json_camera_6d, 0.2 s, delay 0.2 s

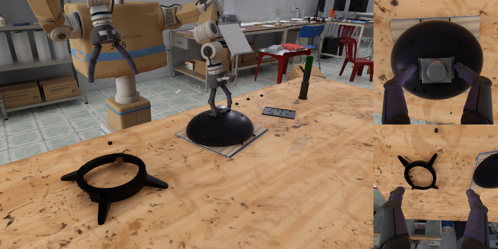R -231 -160 892, 16 96 23, 80 -26 54, 126, tips 0 -74 146, 0 74 147. L 144 -63 1142, 20 94 26, -66 33 -67, 79, tips 0 48 146, 0 -48 147. Base. Camera 542, 0 -90 -43
{"right": {"position": [-0.231, -0.160, 0.892], "rotation": [-0.582, -0.097, 0.807, 0.797, -0.262, 0.544], "gripper": 0.126, "thumb": [0.000, -0.074, 0.146], "index": [0.000, 0.074, 0.147]}, "left": {"position": [0.144, -0.063, 1.142], "rotation": [0.722, 0.037, -0.691, -0.662, 0.327, -0.674], "gripper": 0.079, "thumb": [0.000, 0.048, 0.146], "index": [0.000, -0.048, 0.147]}, "base": [0.000, 0.000, 0.000]}

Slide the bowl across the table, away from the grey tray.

{"right": {"position": [-0.232, -0.160, 0.892], "rotation": [-0.582, -0.097, 0.808, 0.798, -0.262, 0.543], "gripper": 0.126, "thumb": [0.000, -0.074, 0.146], "index": [0.000, 0.074, 0.147]}, "left": {"position": [0.144, -0.063, 1.142], "rotation": [0.721, 0.037, -0.691, -0.663, 0.326, -0.674], "gripper": 0.069, "thumb": [0.000, 0.042, 0.146], "index": [0.000, -0.043, 0.147]}, "base": [0.000, 0.000, 0.000]}
